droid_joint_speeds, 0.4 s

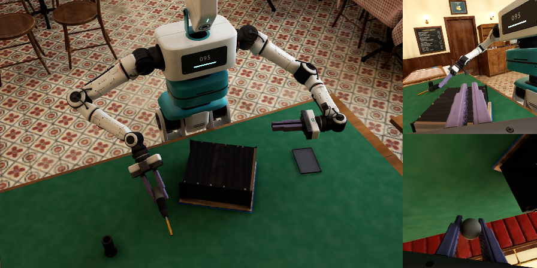R joints -1 72 -24 120 -161 35 78, 521 -338 869, 81 13 -57, 9 93 34, 33. L joints 55 45 -55 59 -28 101 -96, 460 182 1020, -33 -94 -4, -94 33 -1, 9. Torso joints 364. Base. Camera 1446 -502 2160, -66 24 -71, 36 93 -2

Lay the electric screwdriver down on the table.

[-0.65, -0.45, 0.73, -0.08, -0.04, -0.16, -0.74, 0.99, 0.00, 0.00, 0.00, 0.01, 0.00, 0.00, 0.01, 0.92, -0.003, 0.000, 0.000, 0.000]
